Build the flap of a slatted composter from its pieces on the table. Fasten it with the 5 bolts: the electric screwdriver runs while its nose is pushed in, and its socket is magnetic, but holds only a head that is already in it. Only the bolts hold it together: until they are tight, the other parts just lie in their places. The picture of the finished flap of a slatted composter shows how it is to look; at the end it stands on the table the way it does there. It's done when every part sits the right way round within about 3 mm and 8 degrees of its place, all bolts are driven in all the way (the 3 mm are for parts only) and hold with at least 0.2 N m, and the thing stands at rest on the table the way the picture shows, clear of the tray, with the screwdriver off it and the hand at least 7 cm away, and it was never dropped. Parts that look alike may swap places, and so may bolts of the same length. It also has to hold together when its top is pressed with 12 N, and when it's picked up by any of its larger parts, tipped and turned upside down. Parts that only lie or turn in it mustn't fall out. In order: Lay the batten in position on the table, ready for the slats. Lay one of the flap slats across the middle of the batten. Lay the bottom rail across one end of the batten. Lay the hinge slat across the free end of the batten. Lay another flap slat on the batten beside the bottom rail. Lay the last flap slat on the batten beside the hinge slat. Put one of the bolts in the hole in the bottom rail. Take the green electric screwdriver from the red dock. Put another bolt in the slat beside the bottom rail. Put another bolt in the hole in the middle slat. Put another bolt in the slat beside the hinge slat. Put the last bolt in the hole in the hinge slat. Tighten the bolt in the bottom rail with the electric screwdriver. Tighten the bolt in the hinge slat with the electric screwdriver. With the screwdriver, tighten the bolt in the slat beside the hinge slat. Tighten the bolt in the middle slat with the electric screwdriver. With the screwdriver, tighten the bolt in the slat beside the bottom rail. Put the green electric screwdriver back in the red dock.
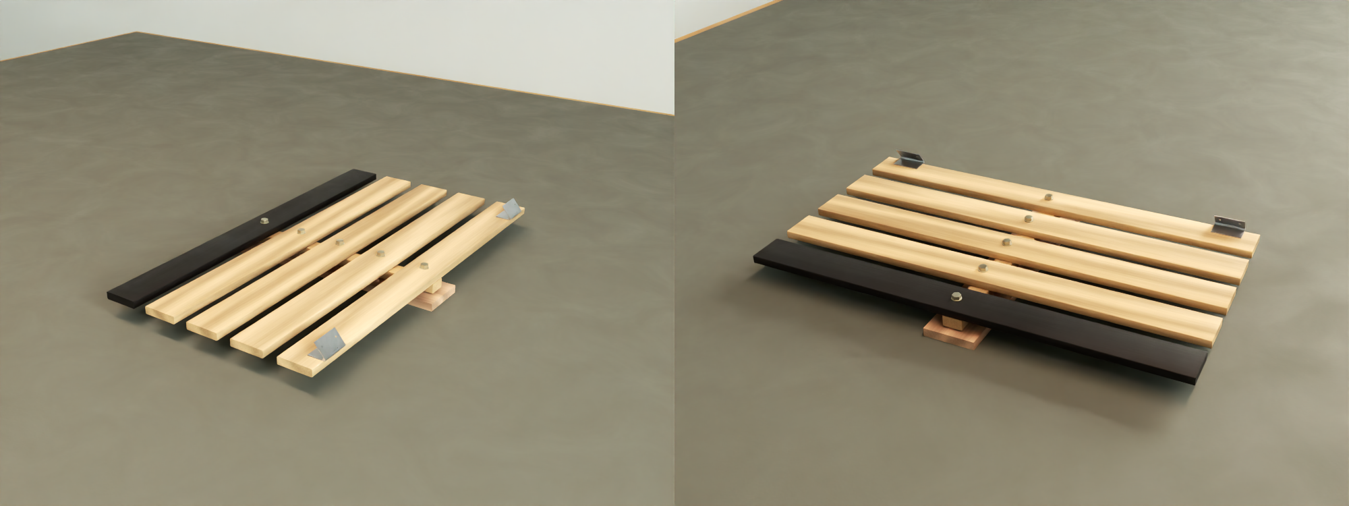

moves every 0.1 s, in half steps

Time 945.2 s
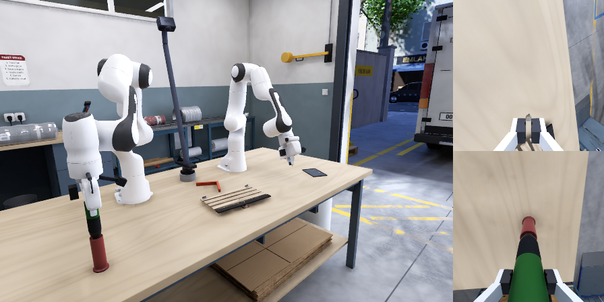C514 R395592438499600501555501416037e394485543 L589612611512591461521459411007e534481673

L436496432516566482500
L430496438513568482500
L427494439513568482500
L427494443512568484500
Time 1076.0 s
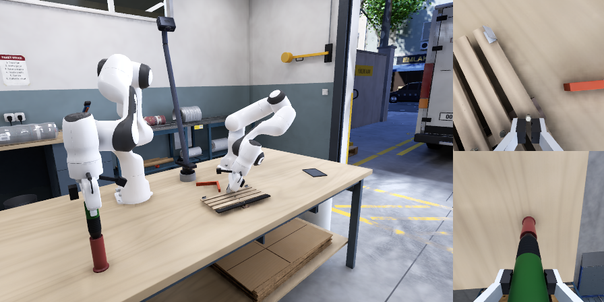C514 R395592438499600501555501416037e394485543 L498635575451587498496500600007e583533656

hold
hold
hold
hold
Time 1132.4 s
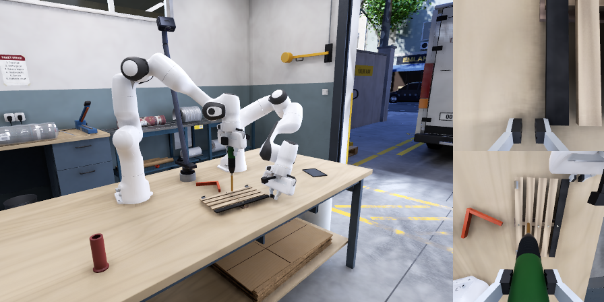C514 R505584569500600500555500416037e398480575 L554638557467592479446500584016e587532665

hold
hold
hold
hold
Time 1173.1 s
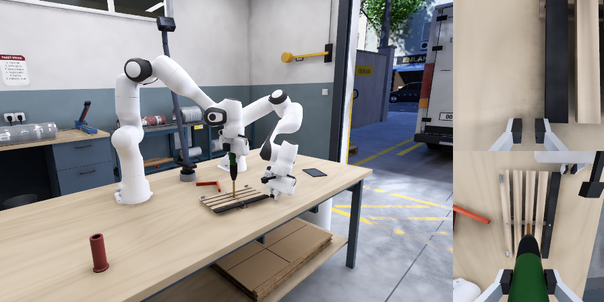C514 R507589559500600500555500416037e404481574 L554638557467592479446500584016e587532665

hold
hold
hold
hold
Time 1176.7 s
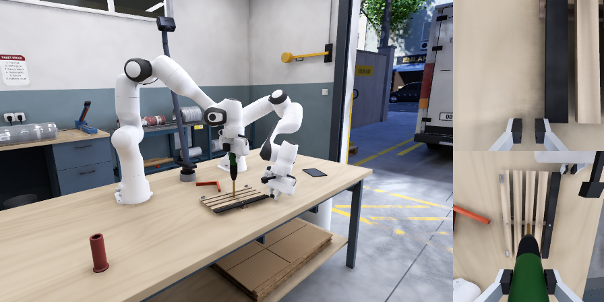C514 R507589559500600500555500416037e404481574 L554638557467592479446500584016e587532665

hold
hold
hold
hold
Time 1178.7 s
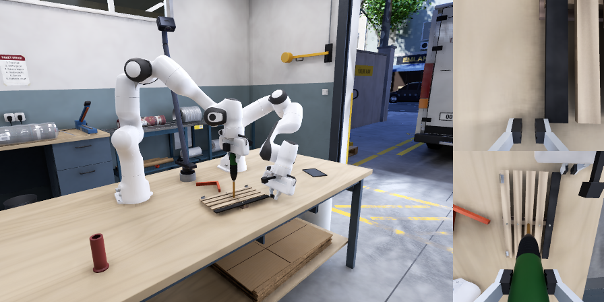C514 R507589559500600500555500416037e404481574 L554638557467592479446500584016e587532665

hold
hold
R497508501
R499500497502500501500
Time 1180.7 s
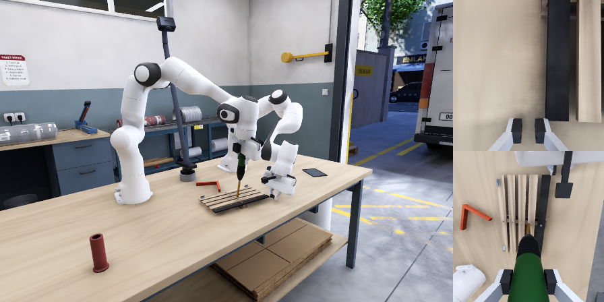C514 R516585546492599513553516417037e415486571 L554638557467592479446500584016e587532665

R483482539473498483500
R490490527486498492500
R495498511
R499500506
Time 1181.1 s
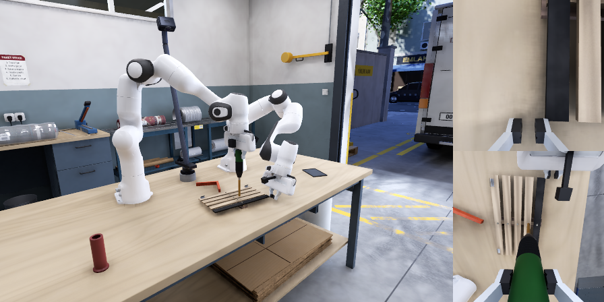C514 R513584552500600500555500416037e407482573 L554638557467592479446500584016e587532665

hold
hold
hold
hold
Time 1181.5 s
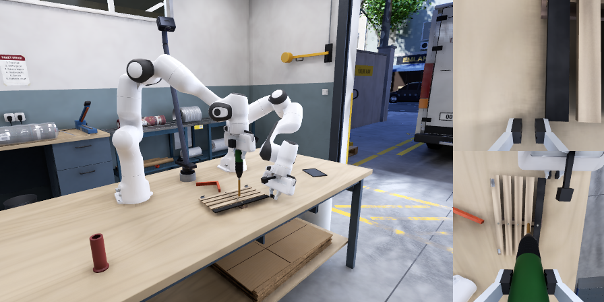C514 R513584552500600500555500416037e407482573 L554638557467592479446500584016e587532665

hold
hold
hold
hold
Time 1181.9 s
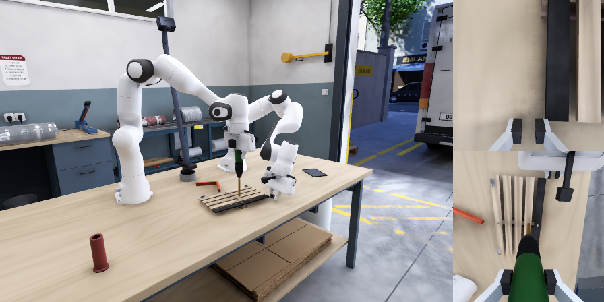C514 R513584552500600500555500416037e407482573 L554638557467592479446500584016e587532665

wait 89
R497500498
R490504494
R486506492
R492506497
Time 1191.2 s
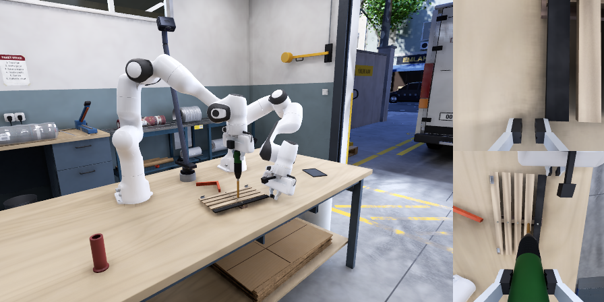C514 R511585551500600500555500416037e406482573 L554638557467592479446500584016e587532665

R499508502
R501506503
R500504500
hold
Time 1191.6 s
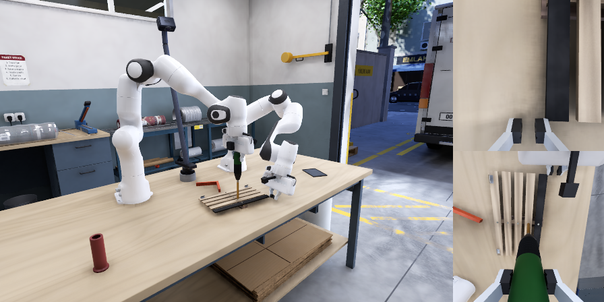C514 R512586552500600500555500416037e407482573 L554638557467592479446500584016e587532665

R500500500
R500500500
hold
R498502499
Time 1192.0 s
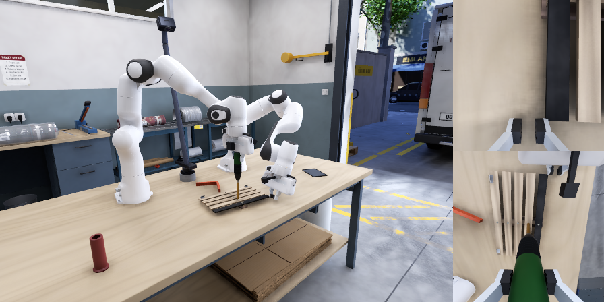C514 R512587552500600500555500416037e407482573 L554638557467592479446500584016e587532665

R497502501
R497504501
hold
hold
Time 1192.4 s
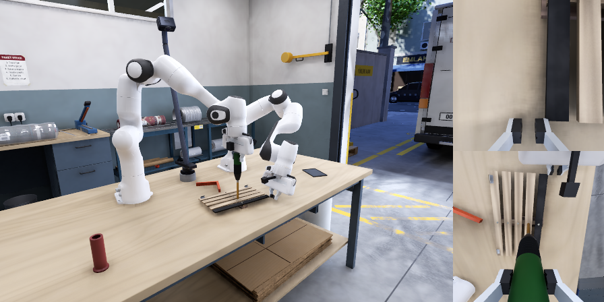C514 R511587552500600500555500416037e407482573 L554638557467592479446500584016e587532665

R500506500
R500508500
R500510500
R498510499
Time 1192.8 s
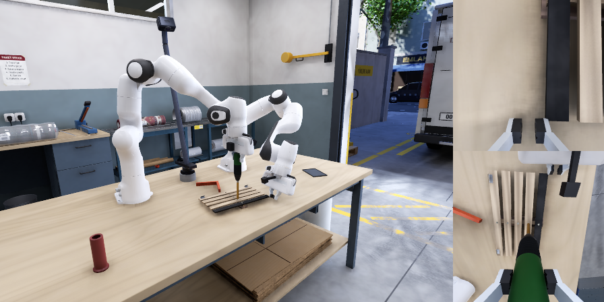C514 R511587552500600500555500416037e407483573 L554638557467592479446500584016e587532665

R497512501
R497514501
hold
hold
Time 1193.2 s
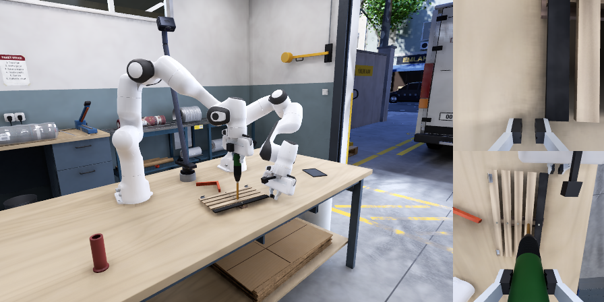C514 R511588552500600500555500416037e407483573 L554638557467592479446500584016e587532665

R498510499
hold
hold
hold
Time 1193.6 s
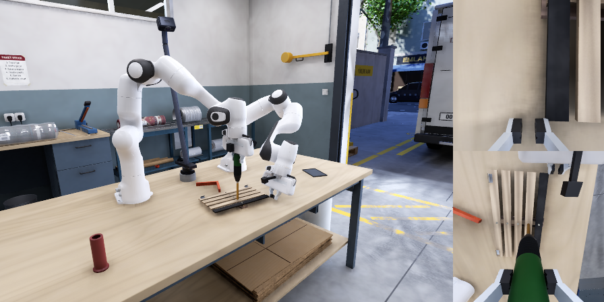C514 R511588552500600500555500416037e407483573 L554638557467592479446500584016e587532665

hold
hold
hold
hold
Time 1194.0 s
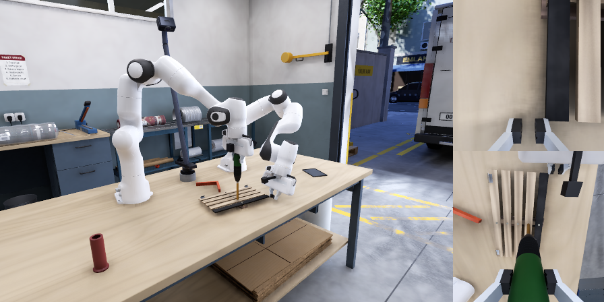C514 R511588552500600500555500416037e407483573 L554638557467592479446500584016e587532665

hold
hold
hold
hold
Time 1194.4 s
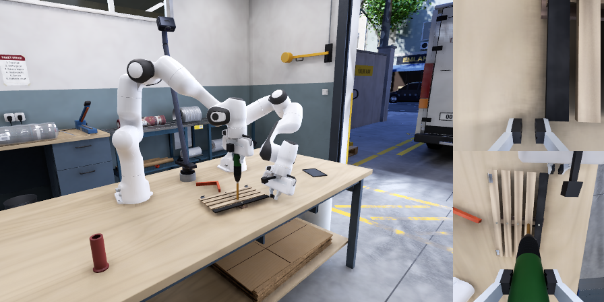C514 R511588552500600500555500416037e407483573 L554638557467592479446500584016e587532665

hold
hold
R497508501
hold
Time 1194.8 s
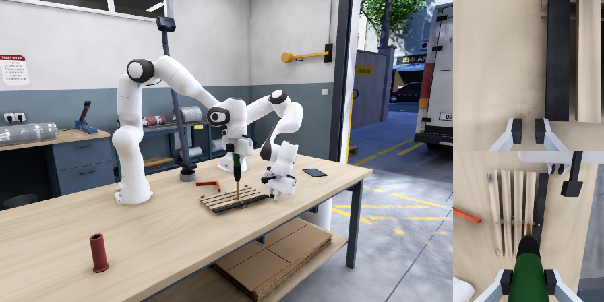C514 R511589552500600500555500416037e407483573 L554638557467592479446500584016e587532665

R500510500
R500510500
R498510499
R497510501
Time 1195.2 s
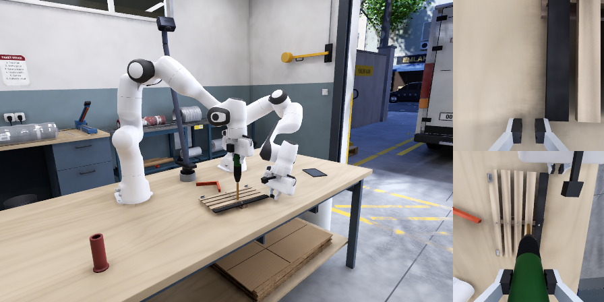C514 R511589552500600500555500417037e408483573 L554638557467592479446500584016e587532665

R499512502
hold
R500512500
R498514499
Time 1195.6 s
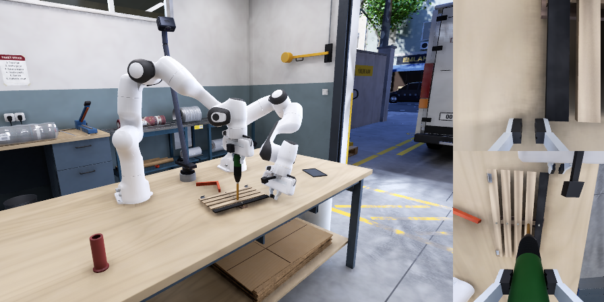C514 R511589552499600500555500416037e408483573 L554638557467592479446500584016e587532665

hold
hold
R498516499
hold
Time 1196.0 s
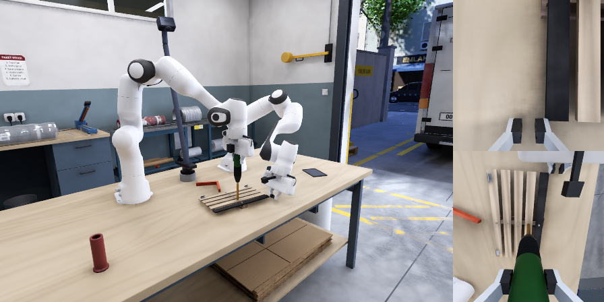C514 R511589552499600500555500417037e408483573 L554638557467592479446500584016e587532665

hold
hold
R496516500
hold
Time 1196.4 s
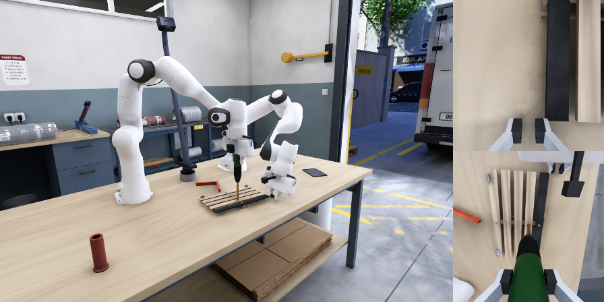C514 R511589552500600500555500417037e408483573 L554638557467592479446500584016e587532665

R497518498
hold
hold
R497518501
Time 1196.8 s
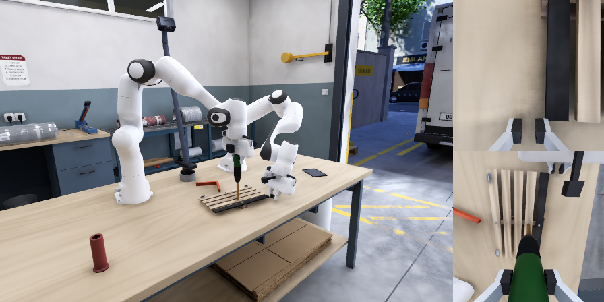C514 R511589552499600500555501417037e408483573 L554638557467592479446500584016e587532665

hold
hold
hold
hold
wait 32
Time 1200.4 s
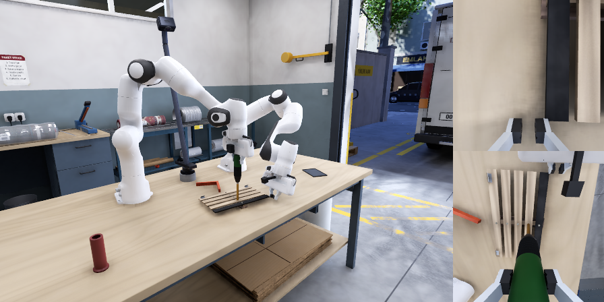C514 R511589552500600500555500416037e408483573 L554638557467592479446500584016e587532665

hold
hold
hold
hold
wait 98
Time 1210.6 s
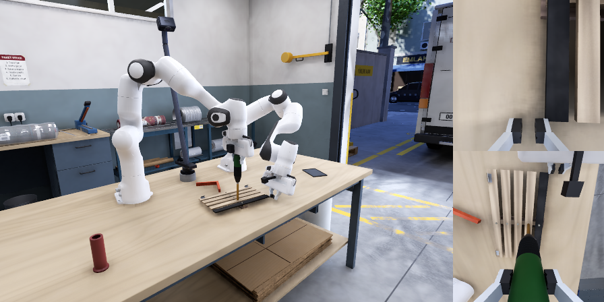C514 R511589552500600500555500416037e408483573 L554638557467592479446500584016e587532665

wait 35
R497510501 L501490498
R496500500 L503476495500498500500e499492509
R487496490504502493500 L510456492504492498500
R476496478512502489500 L516440493510484495500
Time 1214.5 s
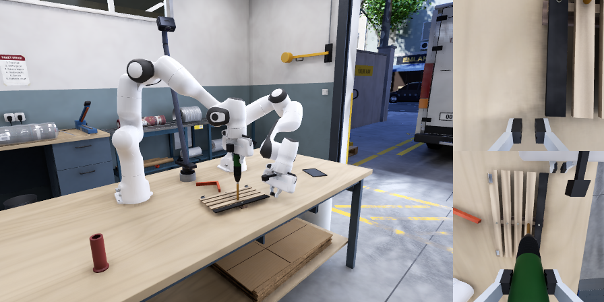C514 R511589551502600501555500416037e406482573 L555634556467592479444499583016e587530666

R464500463519500481500 L523428500519472488500
R456506456521500478500 L529428511527460484500
R452510452525502475500 L534432517529452480500
R455516455524502477500 L539438520527448479500e443424500
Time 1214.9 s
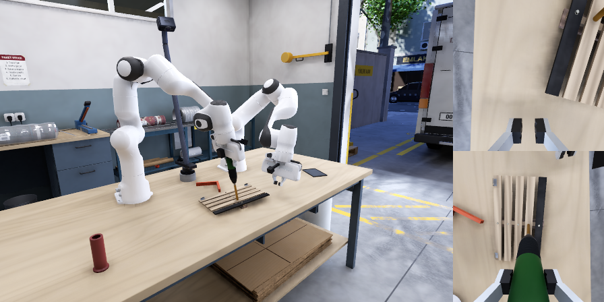C514 R502589543519596519556505417037e398480570 L561619557482598488424494565016e577513666

R459518460520500479500 L543444522523452479500
R463518465518500483500 L543452522520458479500
R475510475512502491500 L535464519514468485500
R487500490 L525474516509480489500
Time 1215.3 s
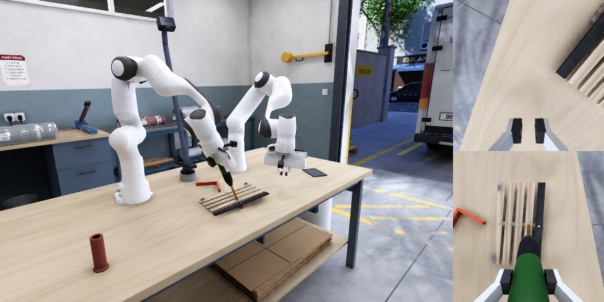C514 R495592536534588533556509418037e396479568 L569609562497600498407498537016e567501667

R490486494498500503500 L514486511504492493500
R485474486 L505492503
R467466466499500502500 L502500501500500500500
R448462447498500503500
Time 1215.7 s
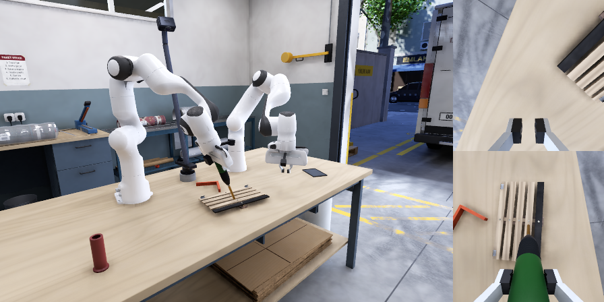C514 R491588533532590531556509418037e391478567 L571607563500600500406500534016e565499667

R432462432494500506500 L500500500
R422464428493500507500
R419466426493500507500
R420470424493500507500
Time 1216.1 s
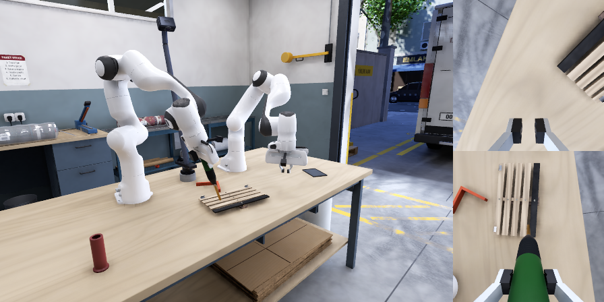C514 R476581518528592527556508417037e379477567 L571607563500600500406500534016e565499667

R421470423492500509500
R422470421492500509500
R425468420491500506500e468502499
R426472421493500507500
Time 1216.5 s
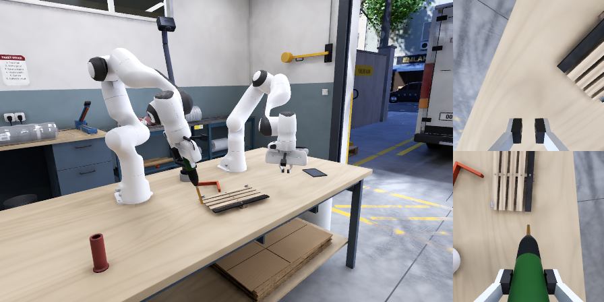C514 R460576503522595522556506417037e371477568 L571607563500600500406500534016e565499667

R425472420492500509500
R420474420492500509500
R417472418490500508500
R416470420490502508500
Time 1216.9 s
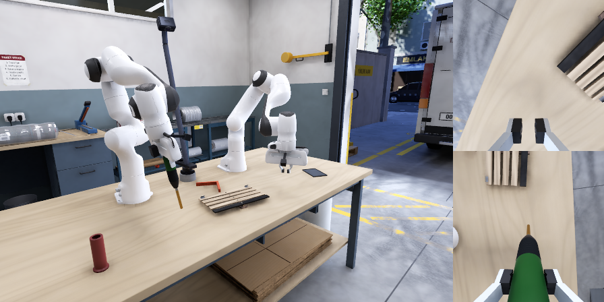C514 R444571486516597516555505417037e369478568 L571607563500600500406500534016e565499667

R419468419492502509500
R421466415492500509500
R420468417492500509500
R419468419490500508500
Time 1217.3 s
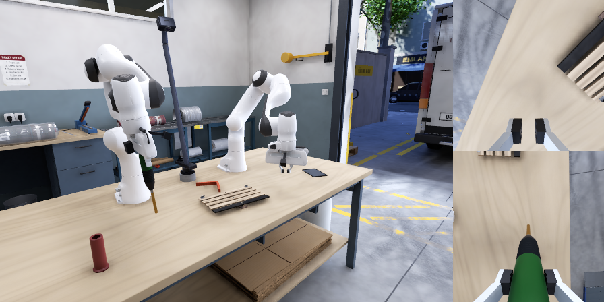C514 R427564470510599511555503416037e369478566 L571607563500600500406500534016e565499667

R418468423490500508500
R420466424492500509500
R420466424492500509500
R420470427492500509500
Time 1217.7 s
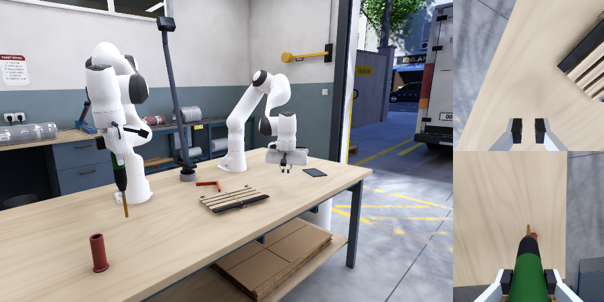C514 R410558454504600505555502416037e373478563 L571607563500600500406500534016e565499667

R426478430491500506500
R435488434492500505500
R453502450495500504500
R471516470498502503500
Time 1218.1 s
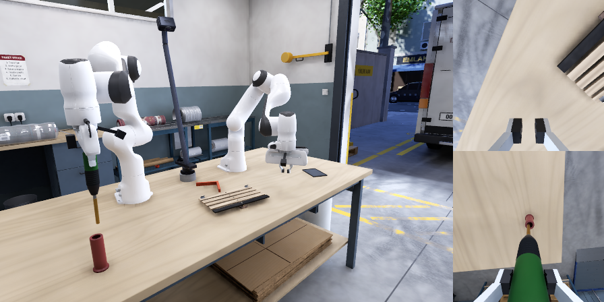C514 R397556441501600501555500416037e378479557 L571607563500600500406500534016e565499667

R490518486
R496514495
hold
R500500500
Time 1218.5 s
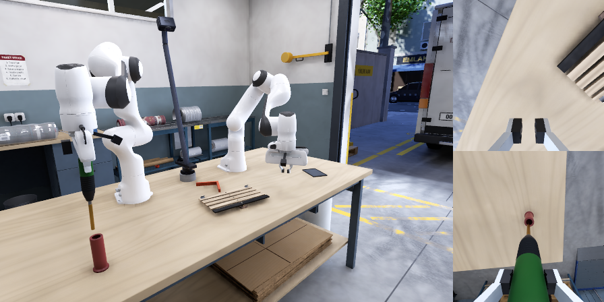C514 R395559439500600501554501416037e380480555 L571607563500600500406500534016e565499667

hold
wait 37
R501502498
R500508496503500495500
R501518494
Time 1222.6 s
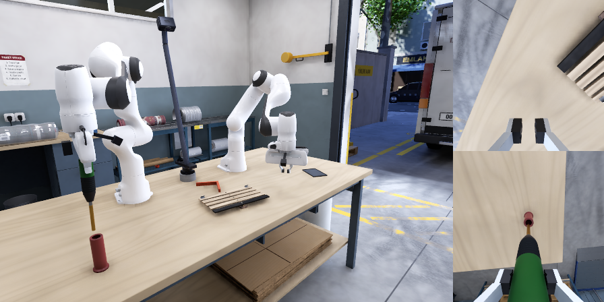C514 R395560439501600501554500416037e381480554 L571607563500600500406500534016e565499667

R500528496502500497500
R503544499
R501562503
R499574502
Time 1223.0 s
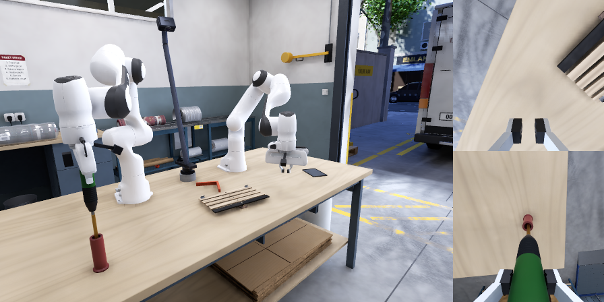C514 R396569439503600502555500416037e384481551 L571607563500600500406500534016e565499667

R498578499
R498570499e537514474
R499558502
R498544503
